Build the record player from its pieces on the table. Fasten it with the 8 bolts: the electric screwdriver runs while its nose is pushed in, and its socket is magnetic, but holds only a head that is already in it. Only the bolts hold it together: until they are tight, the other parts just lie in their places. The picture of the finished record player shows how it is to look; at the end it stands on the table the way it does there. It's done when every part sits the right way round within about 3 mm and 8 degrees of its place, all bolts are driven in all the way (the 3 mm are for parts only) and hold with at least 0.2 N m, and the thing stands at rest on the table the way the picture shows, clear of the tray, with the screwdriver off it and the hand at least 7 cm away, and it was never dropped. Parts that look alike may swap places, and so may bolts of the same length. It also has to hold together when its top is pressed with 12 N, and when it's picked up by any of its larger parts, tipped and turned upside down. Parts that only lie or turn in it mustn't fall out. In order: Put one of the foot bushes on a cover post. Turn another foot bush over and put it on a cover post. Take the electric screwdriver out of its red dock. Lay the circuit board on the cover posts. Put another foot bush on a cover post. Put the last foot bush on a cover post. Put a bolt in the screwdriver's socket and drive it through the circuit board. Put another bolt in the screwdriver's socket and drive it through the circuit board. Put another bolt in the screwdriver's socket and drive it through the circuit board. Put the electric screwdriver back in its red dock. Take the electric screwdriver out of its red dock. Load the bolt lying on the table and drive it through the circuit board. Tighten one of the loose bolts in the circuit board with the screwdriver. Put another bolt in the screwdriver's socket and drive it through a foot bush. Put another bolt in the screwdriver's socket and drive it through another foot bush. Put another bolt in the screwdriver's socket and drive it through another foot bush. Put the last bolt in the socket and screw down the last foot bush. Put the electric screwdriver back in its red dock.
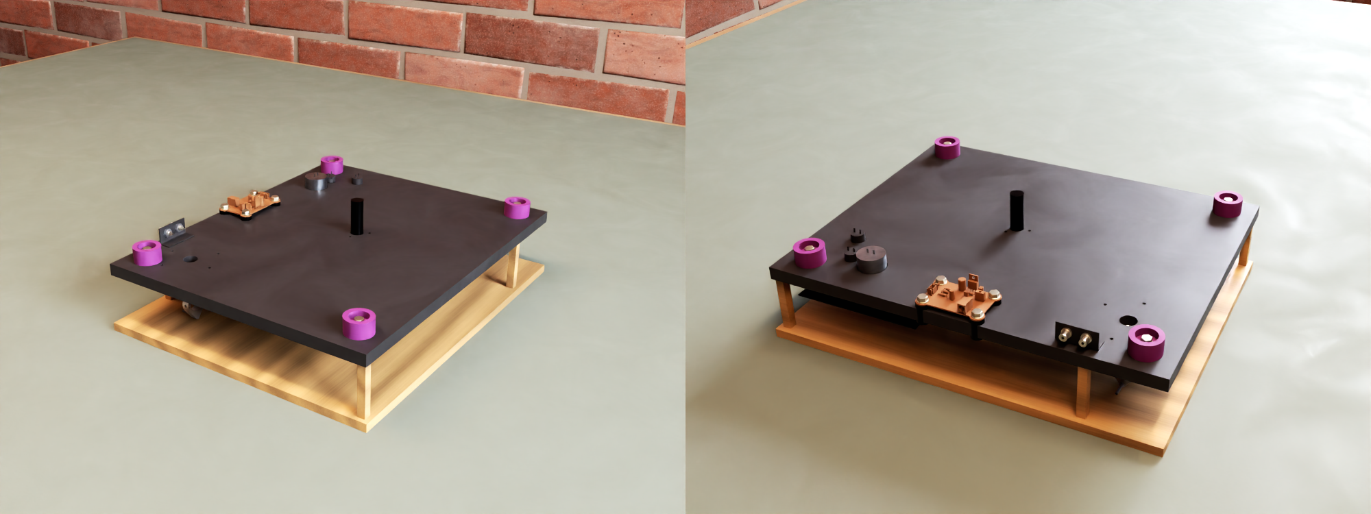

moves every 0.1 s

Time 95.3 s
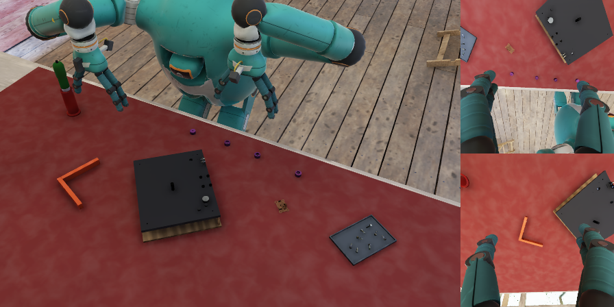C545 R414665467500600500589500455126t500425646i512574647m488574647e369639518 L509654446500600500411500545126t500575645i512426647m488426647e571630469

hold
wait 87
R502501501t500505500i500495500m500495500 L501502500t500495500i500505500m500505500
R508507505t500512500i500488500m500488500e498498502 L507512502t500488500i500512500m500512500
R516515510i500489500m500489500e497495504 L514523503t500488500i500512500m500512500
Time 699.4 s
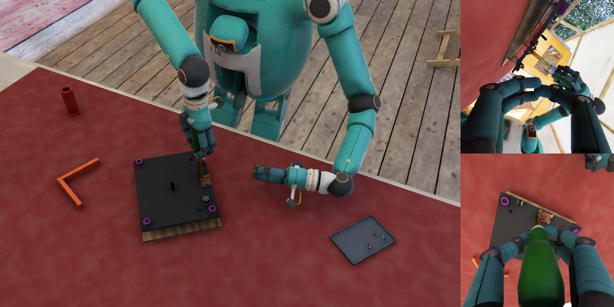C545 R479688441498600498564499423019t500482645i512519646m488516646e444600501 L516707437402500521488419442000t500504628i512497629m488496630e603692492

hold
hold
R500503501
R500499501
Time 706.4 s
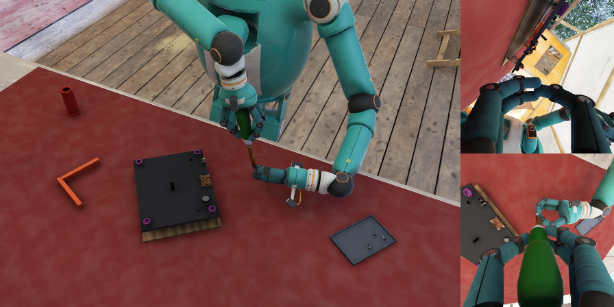C545 R510673438520598492596479480019t500482645i512519646m488516646e453600499 L516707437402500521488419442000t500504628i512497629m488496630e603692492

R500506506
R500505503 L500500500
hold
hold
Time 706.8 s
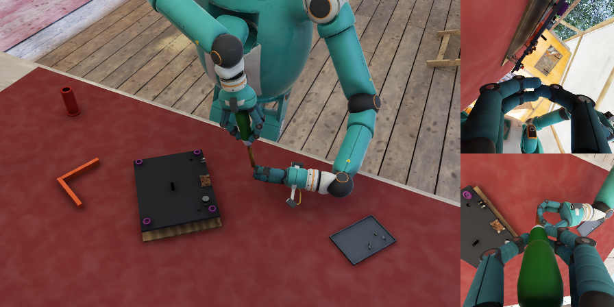C545 R510675439520598493596479480019t500482645i512519646m488516646e451600499 L516707437402500521488419442000t500504628i512497629m488496630e603692492

hold
hold
R501500500
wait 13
R501499500
R502499500
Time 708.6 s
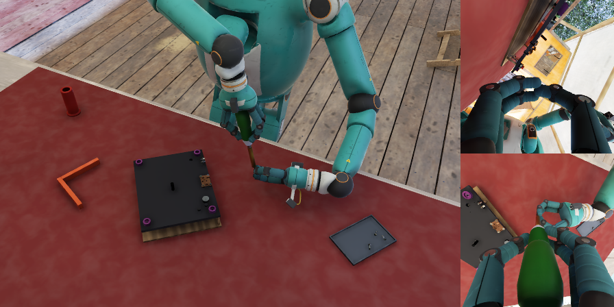C545 R510675439520598493596479480019t500482645i512519646m488516646e452601499 L516707437402500521488419442000t500504628i512497629m488496629e603692492

R504499500500500501500
R507499499501500505500
R510498498502501508500
R512498498502505510500
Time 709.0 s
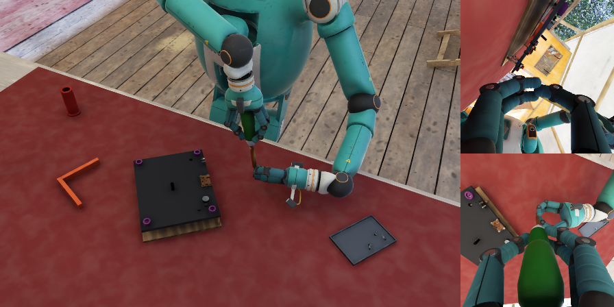C545 R513674439513599494597486479019t500482645i512519646m488516646e459601499 L516707437402500521488419442000t500504628i512497629m488496629e603692492

R512499498503511510500
R510499499503523509500
R507499500502534507500e531502503
R504499500501543503500
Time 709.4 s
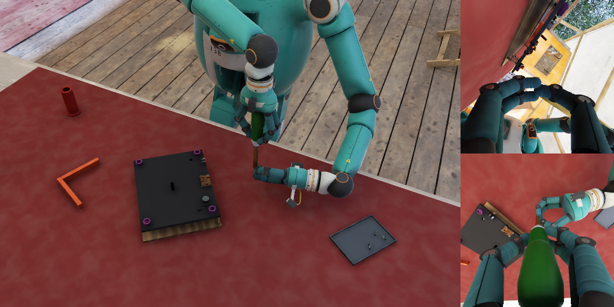C545 R517674438498600497585500448019t500482645i512519646m488516646e474603499 L516707437402500521488419442000t500504628i512497629m488496629e603692492

R501499501500548500500
R499500501499550500500e507497503
R500500501499550500500
R501500501499550500500 Lt500495497
